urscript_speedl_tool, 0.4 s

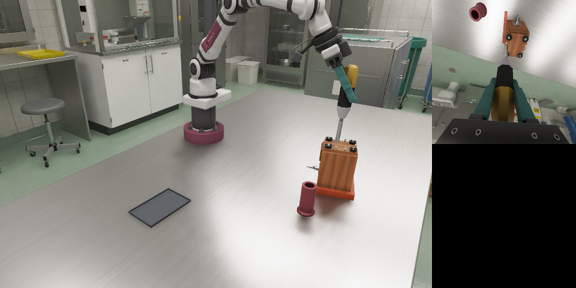R 349 225 770, 49 85 -18, 34 0 94, 33. Camera 530, 0 43 90, 100 0 0

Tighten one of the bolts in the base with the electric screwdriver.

speedl(in_tool([0.018, 0.001, 0.030, 0.01, 0.00, 0.02]), a=5)
rq_move(253)
